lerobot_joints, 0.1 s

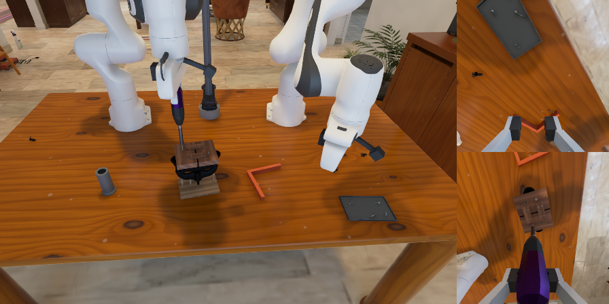R joints 0 -14 32 131 8 61 -56, 459 -86 338, 1 0 -100, 99 -10 1, 32. L joints -28 8 30 136 -6 38 -121, 566 347 177, 0 0 -100, 80 -60 0, 28. Camera 1118 3 669, -78 6 -63, 7 100 1
{"right_j1.pos": 0.4, "right_j2.pos": -13.6, "right_j3.pos": 32.4, "right_j4.pos": 130.6, "right_j5.pos": 8.5, "right_j6.pos": 60.6, "right_j7.pos": -56.1, "right_grip.pos": 40, "left_j1.pos": -28.4, "left_j2.pos": 7.8, "left_j3.pos": 29.7, "left_j4.pos": 135.6, "left_j5.pos": -6.2, "left_j6.pos": 37.6, "left_j7.pos": -121.0, "left_grip.pos": 35}

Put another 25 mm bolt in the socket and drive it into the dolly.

{"right_j1.pos": 0.4, "right_j2.pos": -13.5, "right_j3.pos": 32.4, "right_j4.pos": 130.6, "right_j5.pos": 8.5, "right_j6.pos": 60.4, "right_j7.pos": -56.1, "right_grip.pos": 29, "left_j1.pos": -28.6, "left_j2.pos": 11.1, "left_j3.pos": 26.7, "left_j4.pos": 133.9, "left_j5.pos": -8.4, "left_j6.pos": 36.3, "left_j7.pos": -113.3, "left_grip.pos": 29}
